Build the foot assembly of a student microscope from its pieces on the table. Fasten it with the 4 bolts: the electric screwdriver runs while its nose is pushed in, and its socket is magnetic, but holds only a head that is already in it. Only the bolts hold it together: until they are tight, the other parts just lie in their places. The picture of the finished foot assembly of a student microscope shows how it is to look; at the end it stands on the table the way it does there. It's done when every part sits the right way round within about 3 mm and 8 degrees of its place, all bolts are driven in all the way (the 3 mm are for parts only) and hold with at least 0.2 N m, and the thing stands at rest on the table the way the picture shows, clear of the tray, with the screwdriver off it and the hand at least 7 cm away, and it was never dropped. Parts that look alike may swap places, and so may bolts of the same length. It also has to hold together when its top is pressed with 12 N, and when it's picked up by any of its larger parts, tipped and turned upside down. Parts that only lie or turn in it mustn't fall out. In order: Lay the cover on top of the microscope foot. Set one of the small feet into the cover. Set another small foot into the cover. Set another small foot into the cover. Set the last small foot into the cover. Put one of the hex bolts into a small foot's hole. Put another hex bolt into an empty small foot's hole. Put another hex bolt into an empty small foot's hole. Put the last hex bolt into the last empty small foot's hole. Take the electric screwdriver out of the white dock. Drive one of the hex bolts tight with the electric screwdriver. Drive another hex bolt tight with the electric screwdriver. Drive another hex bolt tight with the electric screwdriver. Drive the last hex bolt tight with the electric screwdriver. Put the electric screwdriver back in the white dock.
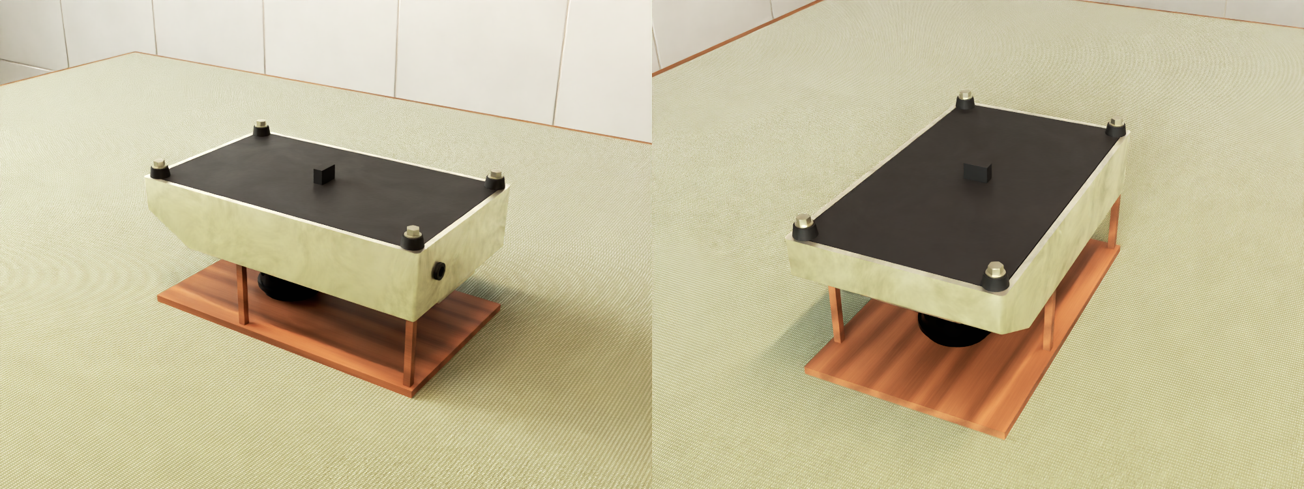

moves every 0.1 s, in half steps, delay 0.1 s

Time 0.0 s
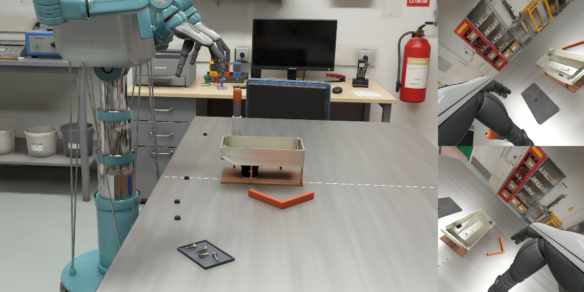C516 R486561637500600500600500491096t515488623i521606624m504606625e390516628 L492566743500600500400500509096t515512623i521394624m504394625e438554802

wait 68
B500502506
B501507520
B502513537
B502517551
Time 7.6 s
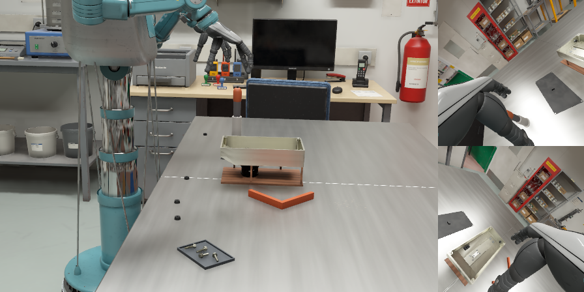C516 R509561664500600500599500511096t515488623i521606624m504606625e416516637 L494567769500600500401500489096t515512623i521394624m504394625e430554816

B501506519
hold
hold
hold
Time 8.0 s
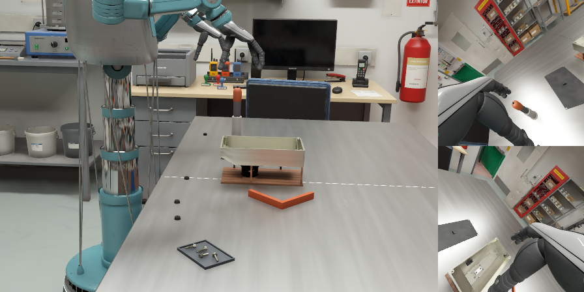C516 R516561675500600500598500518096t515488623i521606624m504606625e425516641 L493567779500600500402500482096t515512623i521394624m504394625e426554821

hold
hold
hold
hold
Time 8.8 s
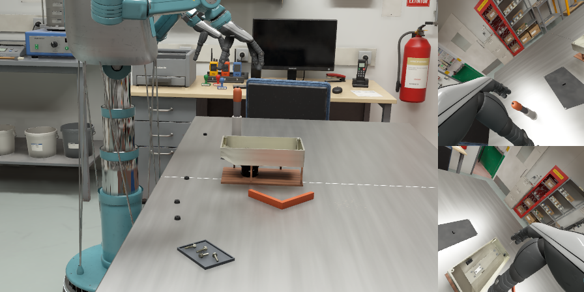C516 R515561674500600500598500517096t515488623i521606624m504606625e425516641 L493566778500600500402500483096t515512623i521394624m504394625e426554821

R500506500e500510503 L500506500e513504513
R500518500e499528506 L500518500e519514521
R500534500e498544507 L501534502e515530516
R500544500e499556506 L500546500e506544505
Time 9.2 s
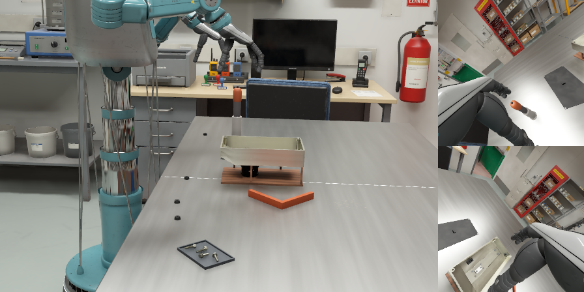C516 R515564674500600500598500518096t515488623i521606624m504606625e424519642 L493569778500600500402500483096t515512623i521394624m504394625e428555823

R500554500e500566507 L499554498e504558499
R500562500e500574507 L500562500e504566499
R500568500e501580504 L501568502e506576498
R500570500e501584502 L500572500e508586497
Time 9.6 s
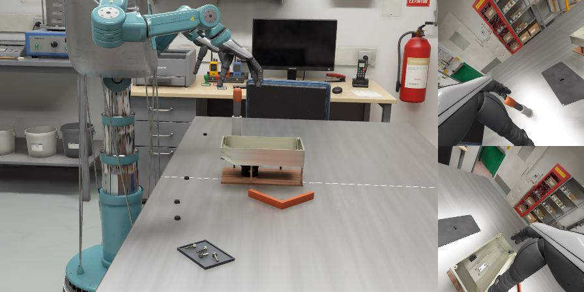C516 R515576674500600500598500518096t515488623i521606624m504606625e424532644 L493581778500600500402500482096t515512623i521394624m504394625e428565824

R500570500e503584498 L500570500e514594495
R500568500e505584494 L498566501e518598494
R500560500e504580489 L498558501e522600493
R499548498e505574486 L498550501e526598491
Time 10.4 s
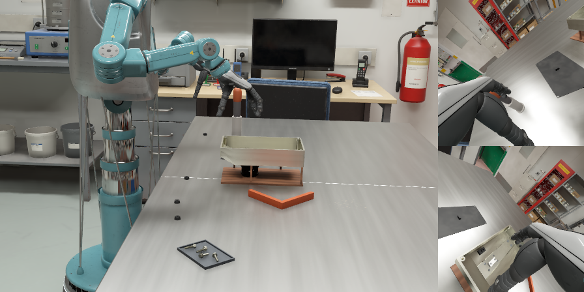C516 R516597674500600500598500517096t515488623i521606624m504606625e423557648 L493602778500600500402500482096t515512623i521394624m504394625e428586825

hold
hold
hold
hold
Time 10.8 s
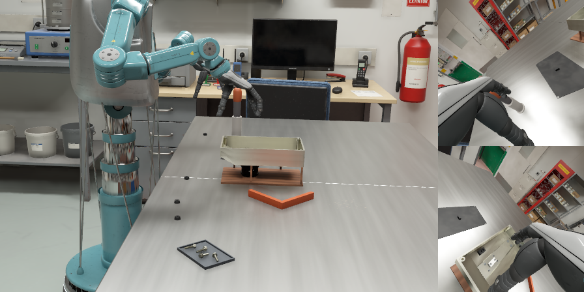C516 R515597674500600500598500517096t515488623i521606624m504606625e424559646 L493602778500600500402500483096t515512623i521394624m504394625e430591824

R500502500m500497500
Ri498500500m500480498
Ri496500500m500453483
Ri495500500m502443459
Ri496500500m502458453
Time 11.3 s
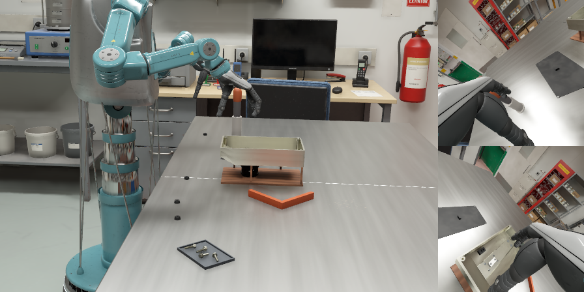C516 R515597674500600500598500517092t515488623i519606624m504585623e424559646 L493602778500600500402500483096t515512623i521394624m504394625e430591824

Rm502482465
hold
hold
Rm500500499
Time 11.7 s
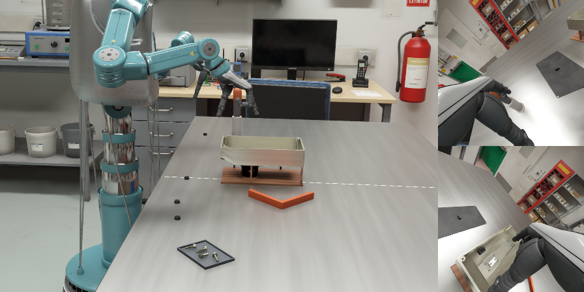C516 R515597674500600500598500517072t515488623i516605624m506543576e424559646 L493602778500600500402500483096t515512623i521394624m504394625e430591824

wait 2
Ri500497501
R505508514500502500500t500505501i500492501
R512520536500506500500
R521532557500508497500t500510501i500490501
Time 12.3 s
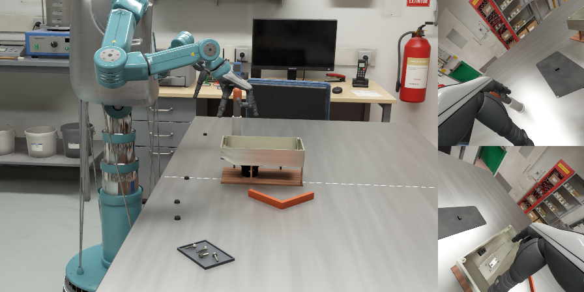C516 R516598676500600500599500516067t515490624i516600625m506543575e424560647 L493602778500600500402500483096t515512623i521394624m504394625e430591824

R525540569500510497500t500512500i500493500
R527546578500512497500t500512497i500489494
R526548583500514497500t500512491i500488487
R527548585502514496500t500513483i500488483
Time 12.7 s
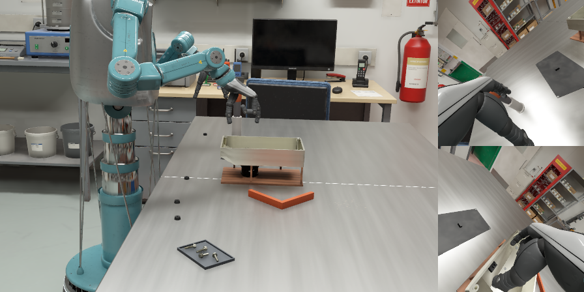C516 R521607691502600500600498509046t515504623i516587623m506543575e432568652 L493602778500600500402500482096t515512623i521394624m504394625e430591824

R527550585502514496500t500510485i500492487
R527552585499512496500t500504492i500497494
R527552588499512496500t499500499i500501500
R529550591499514496500t501506499i501495499m500500498
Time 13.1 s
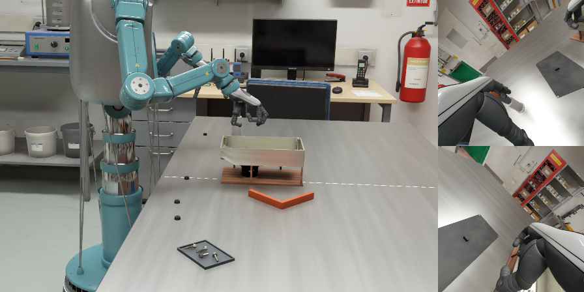C516 R527617708504600500600496499030t516515608i516577608m506543575e439581668 L493602778500600500402500482096t515512623i521394624m504394625e430591824

R530548593500514497500t501511497i502491497m500500497
R531554587500512497500t501515495i502486495m500500497
R528564577500512497500t500498499i499503501m500500501
R517568555500508497500
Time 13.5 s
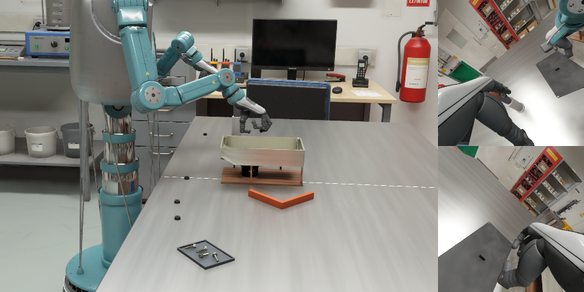C516 R534628727506600499599494489014t516526605i518567605m506543572e445589687 L493602778500600500402500482096t515512623i521394624m504394625e430591824

R507564530500504497500
R502546509
R501522502
R500506500
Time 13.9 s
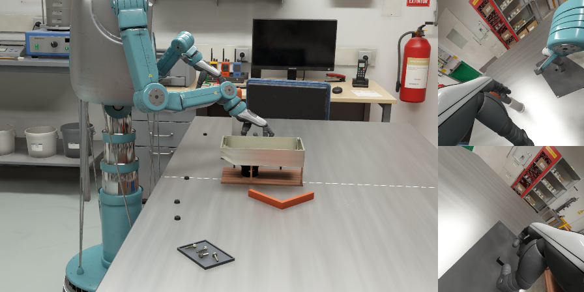C516 R535639733507600499599493486027t516518606i516576608m506543574e446591697 L493602778500600500402500483096t515512623i521394624m504394625e430591824

Ri500499500
Rt500502500
Rt500506499i501494498m500500499
Rt501514497i502486495m500500497
Rt502521493i503480491
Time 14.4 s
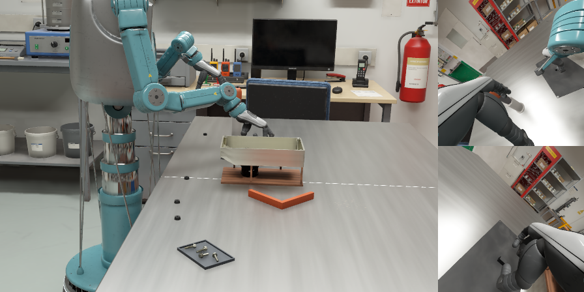C516 R535640733507600499599493486025t516519606i516574608m506543574e446591697 L493602778500600500402500483096t515512623i521394624m504394625e430591824

Rt502517495i503485494m500500497
Rt500492502i499506504m500500503
Rt500489505i498510507
Rt500490504m500500502
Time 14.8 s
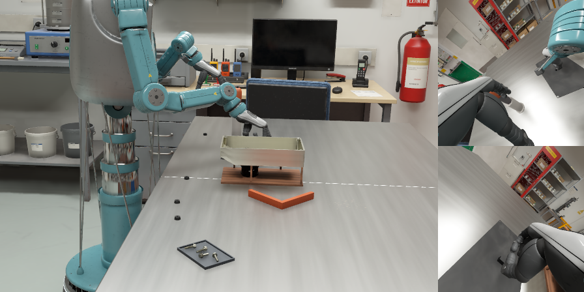C516 R535640733507600499599493486000t518537602i519558602m506543571e446591697 L493602778500600500402500483096t515512623i521394624m504394625e430591824

Rm500500501
hold
hold
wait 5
R500512500
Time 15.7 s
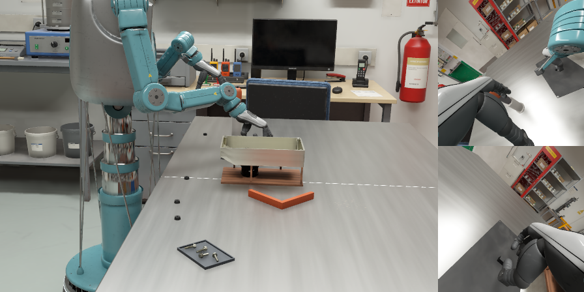C516 R535640733507600499599493486014t518527606i518567608m506543574e446591697 L493602778500600500402500483096t515512623i521394624m504394625e430591824

R503528500
R503534500
R502528499
R499524498
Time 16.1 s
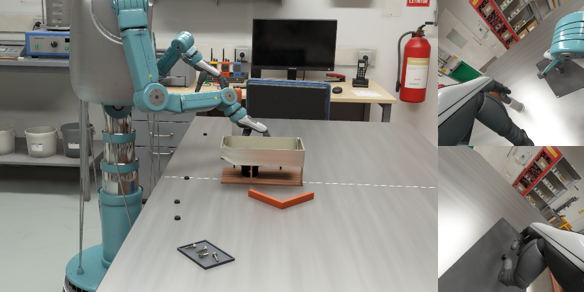C516 R536645732507600499599493486014t518527606i517567608m506543574e446591698 L493602778500600500402500483096t515512623i521394624m504394625e430591824

R497522500
R498516501
hold
Rt500499501
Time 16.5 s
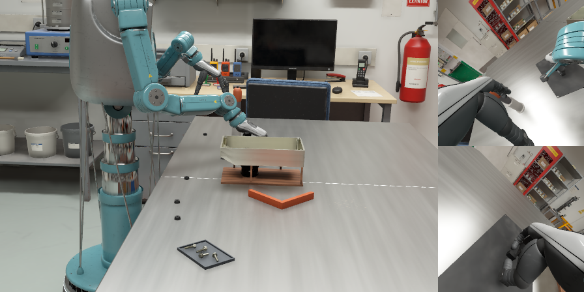C516 R536648732507600499599493486014t517527605i517567608m506543574e446591699 L493602778500600500402500483096t515512623i521394624m504394625e430591824

Rt500502501i500497500
Rt500504501i500495500
hold
Ri501495500
Rt501502500i501495500
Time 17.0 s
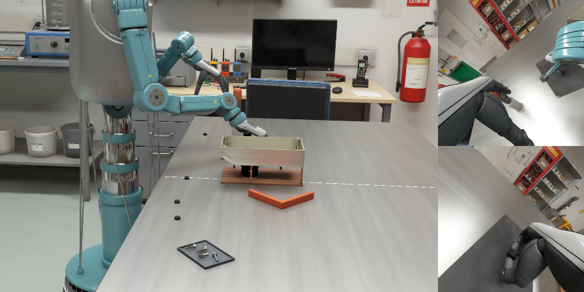C516 R536648733507600499599493486009t517530606i518563608m506543574e446591699 L493602778500600500402500483096t515512623i521394624m504394625e430591824

Rt501502500i501495500
Rt500502500i500495500
Rt500503501i500495500
Rt500503501i500495500
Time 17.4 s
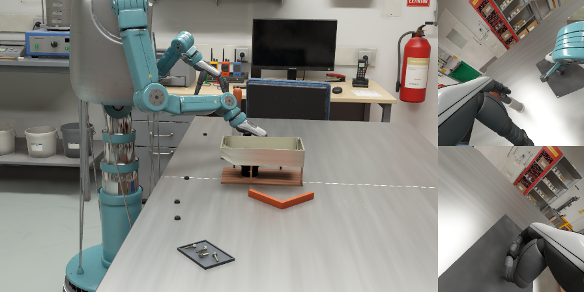C516 R536648733507600499599493486003t518532606i518558608m506543574e446591699 L493602778500600500402500483096t515512623i521394624m504394625e430591824

Rt500504501i500497500
Ri500500499
Rt500503500
Rt500502499i501496498
Rt501507496i502489495m500500497
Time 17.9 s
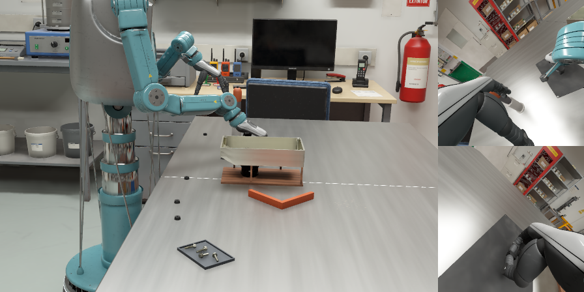C516 R536648733507600499599493486000t518536606i518557608m506543574e446591699 L493602778500600500402500483096t515512623i521394624m504394625e430591824

Rt502512492i503485491
Rt502513492i503485491m500500497
Rt502514492i503485491m500500497
Rm500500497
Ri503485490m500500497
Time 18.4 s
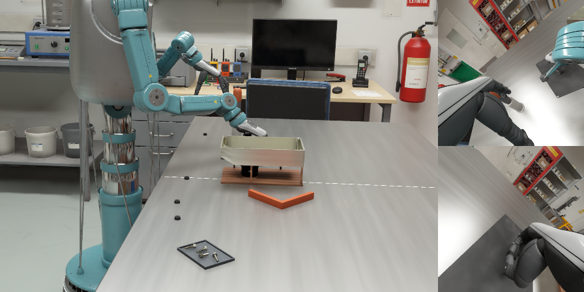C516 R536648732507600499599493486000t518536606i519555608m506543571e446591699 L493602778500600500402500483096t515512623i521394624m504394625e430591824

Rm500500497
Rm500500497
Rm500500497
Rm500500497
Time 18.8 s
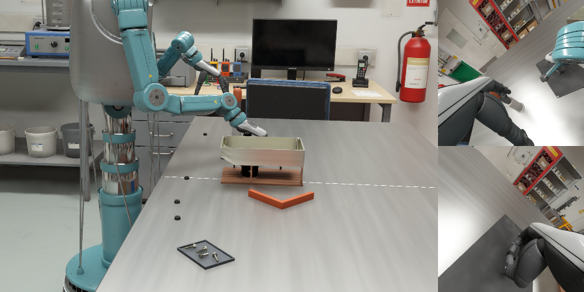C516 R536648732507600499599493486000t518536606i519555608m506543566e446591699 L493602778500600500402500483096t515512623i521394624m504394625e430591824

Rm500501498
Rm500501498
hold
Rm500501499
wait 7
R497494500
R499480498
R500458500
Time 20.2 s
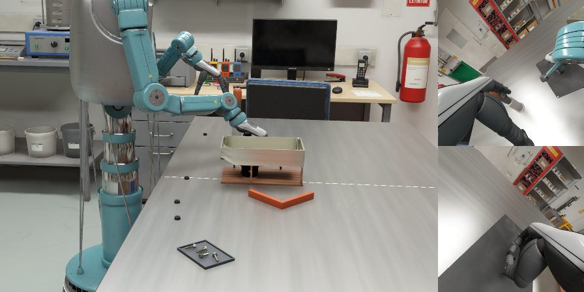C516 R536648732507600499599493486000t518536606i519555608m506545563e446591699 L493602778500600500402500483096t515512623i521394624m504394625e430591824

R502434499t502515491e505496484
R498422491
R496416478
R489416466498500501500
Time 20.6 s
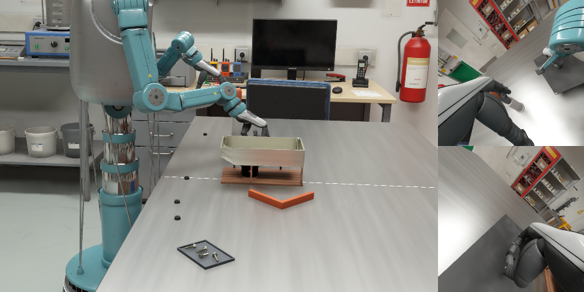C516 R535637732507600499599493486000t518536607i519554608m506545563e446591695 L493602778500600500402500483096t515512623i521394624m504394625e430591824

R486418455
R484422449497498500500
R482426446
R479432443e493482445
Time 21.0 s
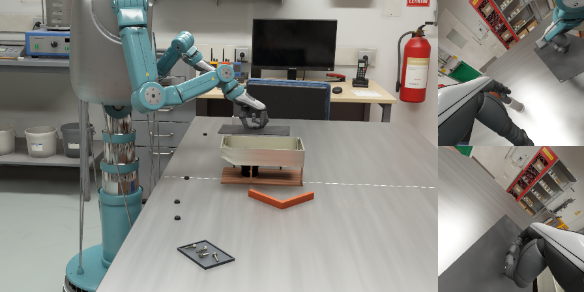C516 R533621723507600498599493487000t518536607i519554608m506545563e445589688 L493602778500600500402500483096t515512623i521394624m504394625e430591824

R479438440498498501500
R478446431
R475454424498498501500
R472468421497498500500
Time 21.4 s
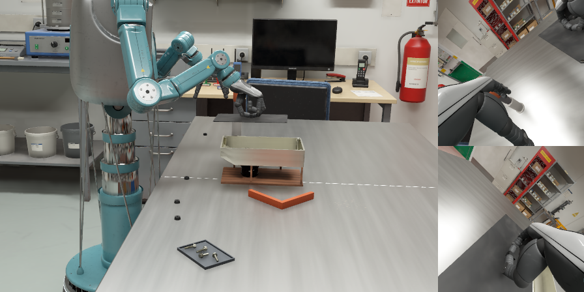C516 R528609711507600498599493488000t518536607i519554608m506545563e442585676 L493602778500600500402500483096t515512623i521394624m504394625e430591824

R472482421497498500500
R471492419498498501500
R471494416498498501500
R471496416496498501500
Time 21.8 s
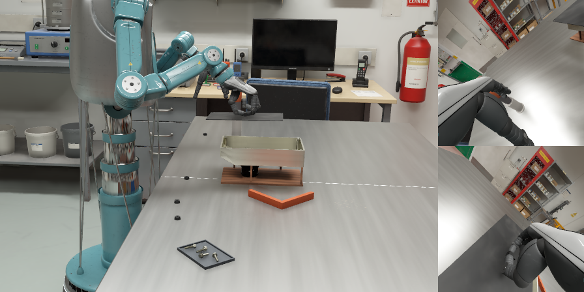C516 R522605694507600496599493490000t518536607i519554608m506545563e433579664 L493602778500600500402500483096t515512623i521394624m504394625e430591824

R471496416496498501500
R474500417497498500500
R480504417497498500500
R490518434
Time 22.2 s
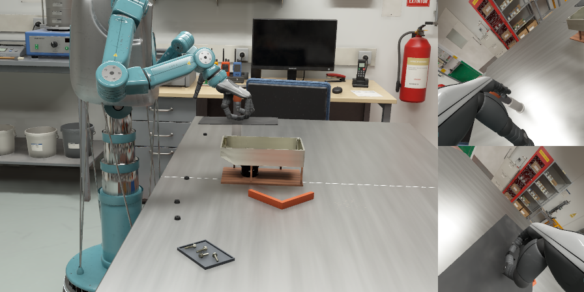C516 R516605676507600495599493492000t518536607i519554608m506545563e421571656 L493602778500600500402500483096t515512623i521394624m504394625e430591824

R505532461498500501500
R509528483498500501500
hold
hold
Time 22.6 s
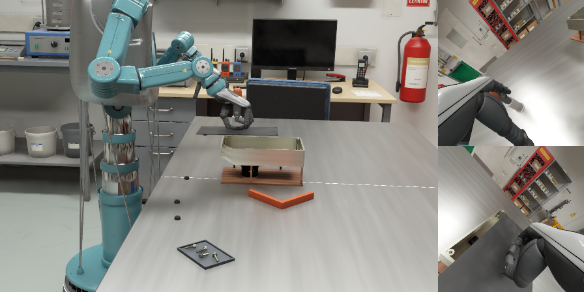C516 R516610667506600494599493493000t518536607i519554608m506545563e418569654 L493602778500600500402500482096t515512623i521394624m504394625e430591824

hold
hold
hold
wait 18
R512500503
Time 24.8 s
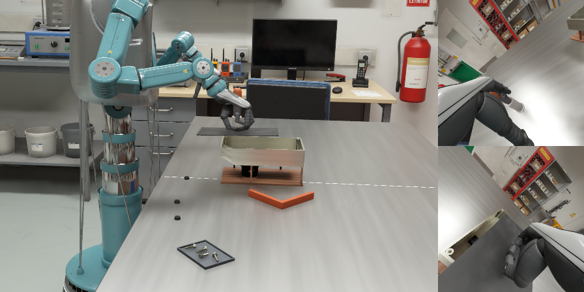C516 R516610667506600493599493493000t518536607i519554608m506545563e418569654 L493602778500600500402500483096t515512623i521394624m504394625e430591824

R532504506501498502500
R546504508
R549502508
R547500509498498501500
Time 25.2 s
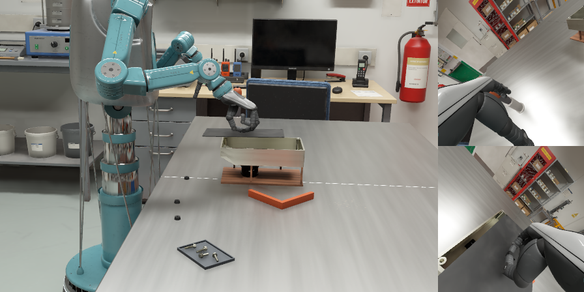C516 R522612668506600494600494494000t518536607i519554608m506545563e424570654 L493602778500600500402500482096t515512623i521394624m504394625e430591824

R547500509500498503500
R543504507
R536508508
R523514507
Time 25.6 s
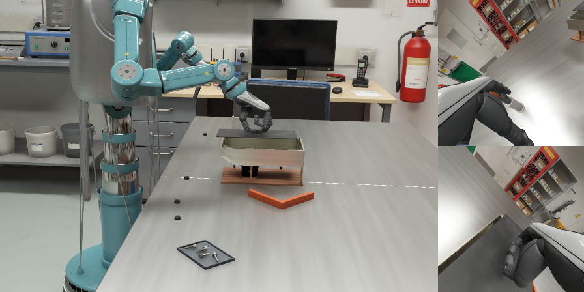C516 R531613669504600494600496494000t518536607i519554608m506545563e435571655 L493602778500600500402500482096t515512623i521394624m504394625e430591824

R512518506
R502516503t501515490
hold
hold
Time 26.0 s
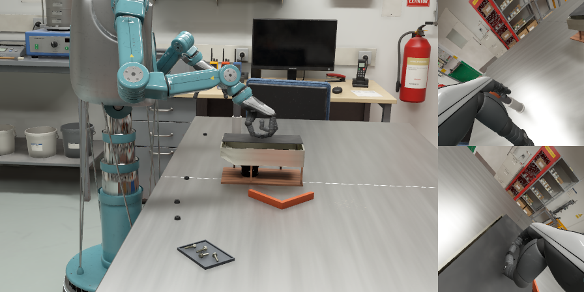C516 R535617670504600494600495494000t518536607i519554608m506545563e438573658 L493602778500600500402500483096t515512623i521394624m504394625e430591824

hold
hold
hold
hold
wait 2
